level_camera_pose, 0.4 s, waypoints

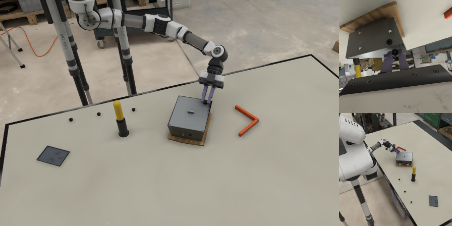R 131 844 896, -31 57 -76, 92 0 -39, 17. Base. Camera 954, -3 72 70, 100 4 0
R533711474469557424592500461017 B500500500

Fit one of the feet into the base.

R533711474469557424592500461030
